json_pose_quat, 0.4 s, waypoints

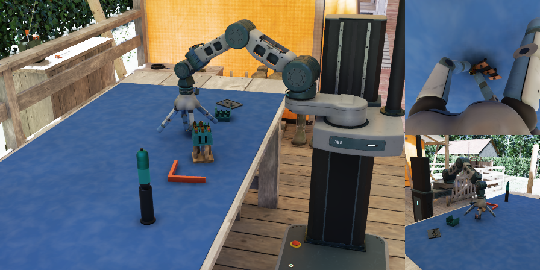R -30 -635 27, 0 0 -100, 80 60 0, 19, tips 0 -19 158, 124 0 138, 0 19 158, -124 0 138. Base. Camera 1767 15 823, -87 -28 -40, -30 95 -3
{"arm": {"position": [-0.030, -0.635, 0.027], "rotation": [0.001, 0.447, 0.894, 0.001], "gripper": 0.019, "thumb": [0.000, -0.019, 0.158], "index": [0.124, 0.000, 0.138], "middle": [0.000, 0.019, 0.158], "ring": [-0.124, 0.000, 0.138]}, "base": [0.000, 0.000, 0.000]}

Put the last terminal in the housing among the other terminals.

{"arm": {"position": [-0.030, -0.635, 0.026], "gripper": 0.010, "thumb": [0.000, -0.014, 0.158], "index": [0.124, 0.000, 0.139], "middle": [0.000, 0.014, 0.158]}}
